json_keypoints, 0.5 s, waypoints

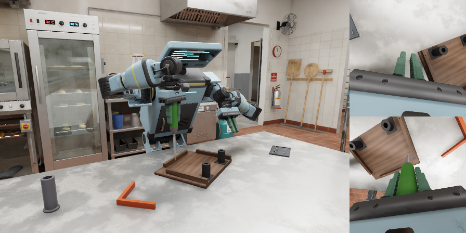R 561 -274 246, -2 4 -100, 34 -94 -4, 34. L 505 104 141, 59 -4 -80, -4 -100 2, 12. Base. Camera 1323 -665 421, -87 45 -19, 46 89 -1
{"right": {"points": [563.6, -279.0, 366.1, 552.2, -249.0, 247.4, 570.2, -299.4, 245.1]}, "left": {"points": [434.3, 108.0, 237.9, 504.9, 87.8, 141.7, 506.0, 119.4, 141.1]}, "base": [0.0, 0.0, 0.000]}

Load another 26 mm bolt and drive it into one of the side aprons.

{"right": {"points": [563.0, -286.7, 352.1, 555.6, -265.8, 232.2, 569.5, -307.1, 232.1]}, "left": {"points": [458.9, 118.3, 236.2, 521.5, 132.5, 133.5, 506.3, 160.2, 133.0]}, "base": [-0.1, 0.1, 0.001]}
